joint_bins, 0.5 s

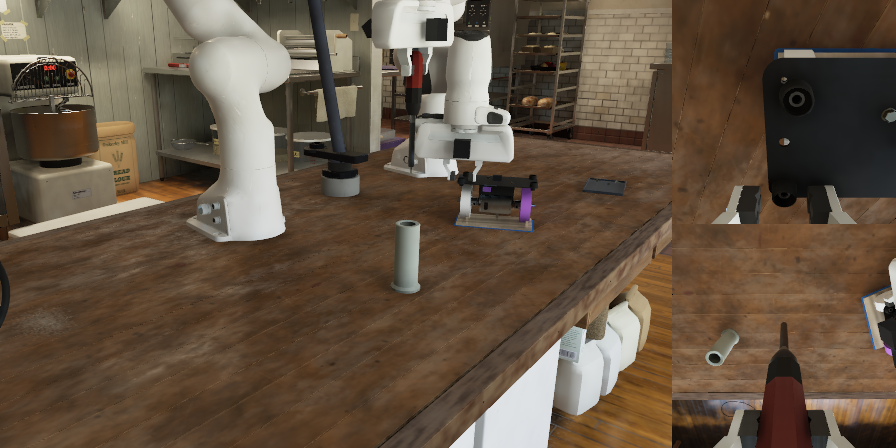R joints 16 -39 3 154 2 65 17, 380 -250 337, 0 0 -100, 0 100 0, 27. L joints 50 16 2 135 -1 29 -12, 374 -46 110, 0 0 -100, 91 41 0, 28. Camera 974 -1153 396, -62 72 -30, 76 65 0

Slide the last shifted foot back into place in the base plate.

128 128 128 128 128 128 128 0 124 103 129 140 130 141 123 91
